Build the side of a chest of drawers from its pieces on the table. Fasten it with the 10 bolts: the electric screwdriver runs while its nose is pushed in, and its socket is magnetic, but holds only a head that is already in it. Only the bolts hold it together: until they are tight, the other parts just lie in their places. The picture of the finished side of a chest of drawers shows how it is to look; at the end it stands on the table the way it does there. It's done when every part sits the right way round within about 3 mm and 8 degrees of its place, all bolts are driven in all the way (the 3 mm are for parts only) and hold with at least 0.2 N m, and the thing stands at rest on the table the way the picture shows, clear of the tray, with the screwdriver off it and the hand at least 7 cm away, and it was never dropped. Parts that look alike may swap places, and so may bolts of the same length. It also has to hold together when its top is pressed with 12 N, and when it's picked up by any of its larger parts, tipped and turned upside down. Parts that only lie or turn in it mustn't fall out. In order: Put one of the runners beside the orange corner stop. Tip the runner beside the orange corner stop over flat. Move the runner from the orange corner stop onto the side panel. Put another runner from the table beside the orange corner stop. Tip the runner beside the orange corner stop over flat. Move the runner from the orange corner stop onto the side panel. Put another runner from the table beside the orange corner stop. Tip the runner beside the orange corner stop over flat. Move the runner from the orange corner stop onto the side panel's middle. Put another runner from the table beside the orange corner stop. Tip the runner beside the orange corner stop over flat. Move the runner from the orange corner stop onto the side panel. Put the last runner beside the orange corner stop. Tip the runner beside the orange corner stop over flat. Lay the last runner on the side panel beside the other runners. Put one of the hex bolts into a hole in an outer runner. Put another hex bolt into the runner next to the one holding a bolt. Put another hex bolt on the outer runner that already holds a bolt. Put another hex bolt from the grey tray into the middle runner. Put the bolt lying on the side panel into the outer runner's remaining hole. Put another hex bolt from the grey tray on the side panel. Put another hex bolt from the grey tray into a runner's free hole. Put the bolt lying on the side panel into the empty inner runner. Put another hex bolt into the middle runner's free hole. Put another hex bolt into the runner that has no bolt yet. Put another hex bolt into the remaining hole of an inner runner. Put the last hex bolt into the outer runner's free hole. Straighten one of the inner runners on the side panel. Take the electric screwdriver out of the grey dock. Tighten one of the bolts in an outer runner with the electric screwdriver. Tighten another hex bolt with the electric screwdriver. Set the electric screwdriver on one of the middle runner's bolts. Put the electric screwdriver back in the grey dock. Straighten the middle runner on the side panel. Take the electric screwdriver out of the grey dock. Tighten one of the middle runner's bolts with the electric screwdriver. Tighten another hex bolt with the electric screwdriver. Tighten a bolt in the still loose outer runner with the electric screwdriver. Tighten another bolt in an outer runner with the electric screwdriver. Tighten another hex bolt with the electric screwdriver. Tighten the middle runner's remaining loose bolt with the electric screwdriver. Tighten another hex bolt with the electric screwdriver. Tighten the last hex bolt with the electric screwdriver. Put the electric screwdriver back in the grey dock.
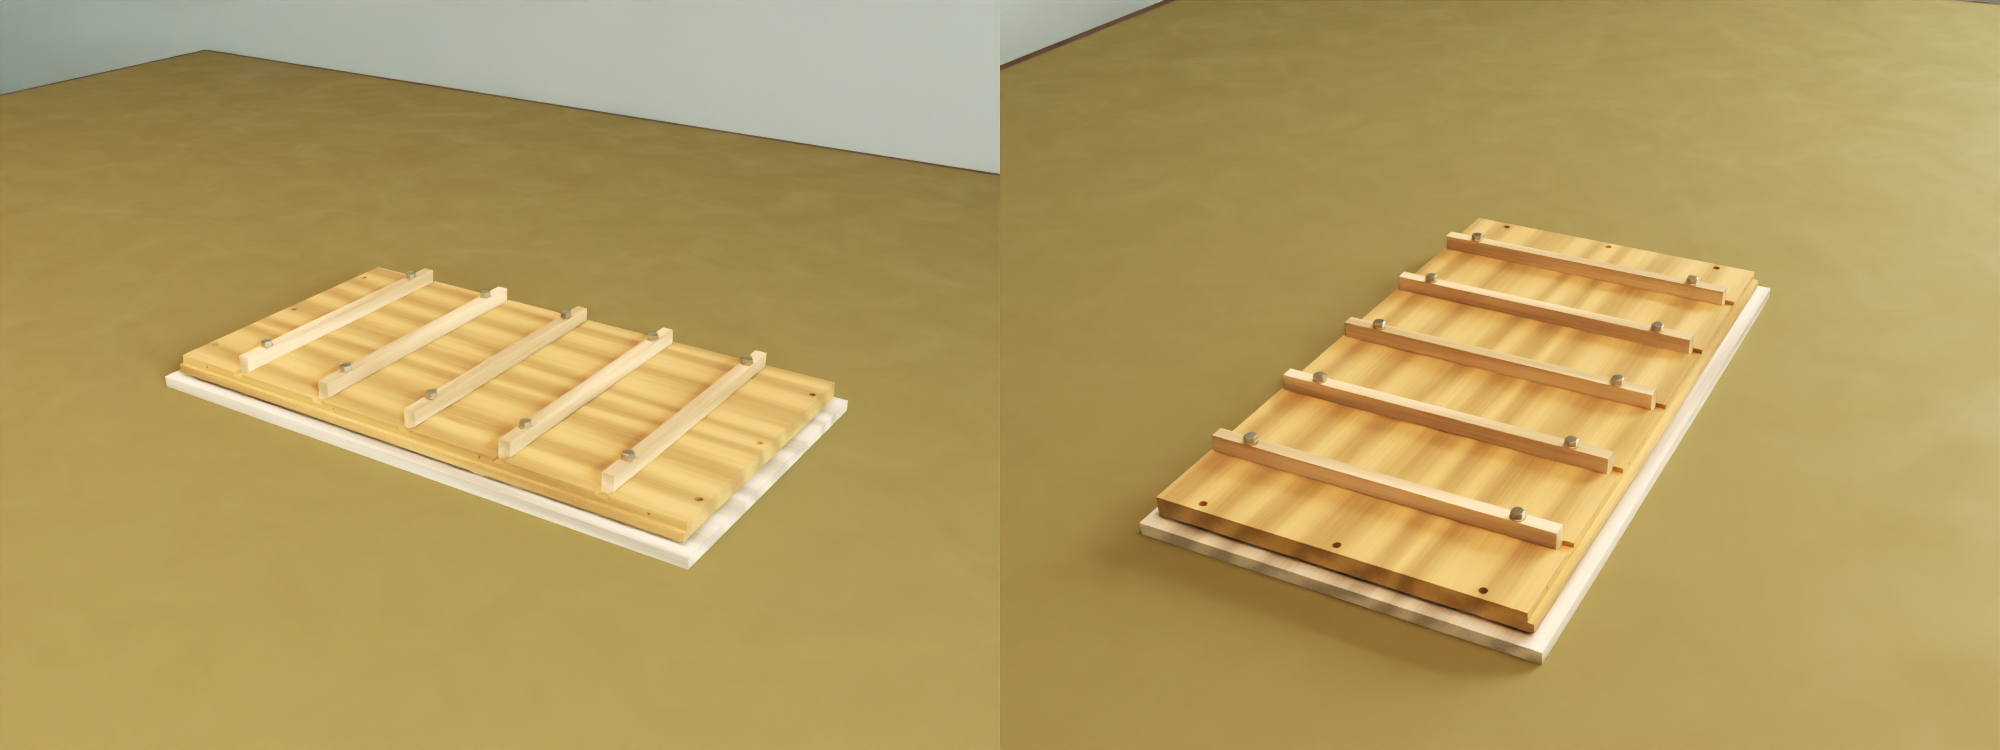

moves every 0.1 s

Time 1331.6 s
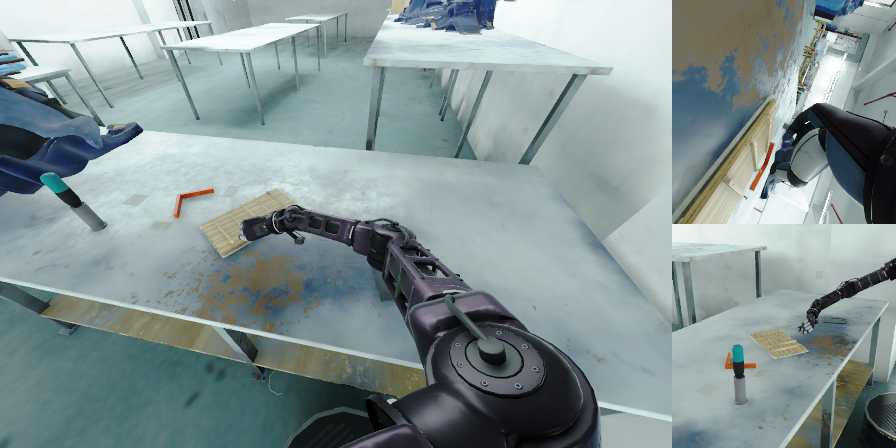C545 R434631374446547570422503438006t514526590i515553591m505537562r492534555l482533550e528592323 E466544

hold
hold
hold
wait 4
R503499498499501500500
